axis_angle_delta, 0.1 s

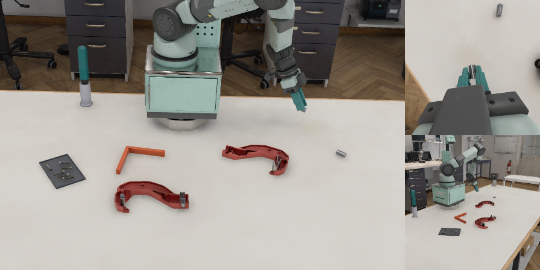R 46 426 93, 20 44 -88, 91 -42 -1, 17. Camera 1730 -39 1091, -83 6 -56, 4 100 5

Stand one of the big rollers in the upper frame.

position: 3.2 -3.6 0.2; rotation: -0.93 0.37 -0.06 5.0; gripper: 1.3
